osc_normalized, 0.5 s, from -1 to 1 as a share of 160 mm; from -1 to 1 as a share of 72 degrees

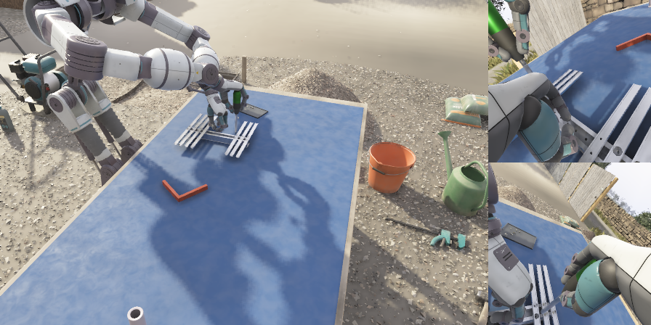R 758 -47 194, 15 10 -98, 57 81 17, 15, tips 22 43 152, 34 74 154, 9 82 154. L 658 -26 44, 0 -21 -98, -87 49 -11, 0, tips 24 -44 133, 27 -73 135, 9 -54 93. Base. Camera 1220 -1434 968, -23 77 -59, 95 30 2

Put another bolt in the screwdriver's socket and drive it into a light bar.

[0.006, -0.001, -0.078, 0.000, 0.000, 0.000, 1.00, 0.000, 0.000, 0.000, 0.000, 0.000, 0.000, 0.000, 0.000, 0.000, 0.000, 0.000, 0.000, 0.000, 0.000, 0.000, 0.99, 0.000, 0.000, 0.000, 0.000, 0.000, 0.000, 0.000, 0.000, 0.000, 0.000, 0.000, 0.000]
